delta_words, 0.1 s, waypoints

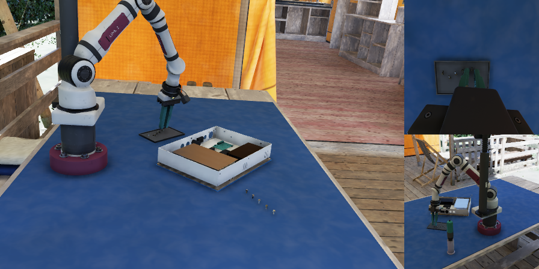R -107 526 1476, -15 97 18, 76 -1 65, 11. Camera 557, 3 35 94, 100 -8 0

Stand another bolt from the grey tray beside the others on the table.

R right 1 up 1 near 1 tipnear 5 ccw 2 tipright 4
